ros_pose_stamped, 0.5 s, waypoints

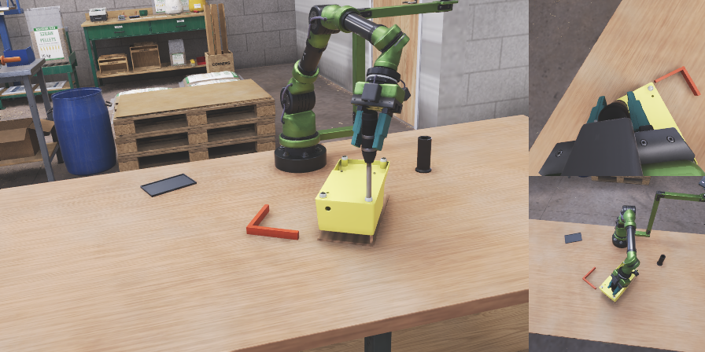R 564 -7 251, 32 -38 -87, -76 -65 0, 37. Camera 1510 -410 604, -91 17 -38, 21 97 -7
pose: {position: {x: 0.5637, y: -0.0073, z: 0.2506}, orientation: {x: 0.877, y: -0.405, z: 0.235, w: 0.110}}
gripper: {position: 0.0375}

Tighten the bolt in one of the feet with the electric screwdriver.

pose: {position: {x: 0.5638, y: -0.0074, z: 0.2463}, orientation: {x: 0.877, y: -0.405, z: 0.234, w: 0.110}}
gripper: {position: 0.0003}
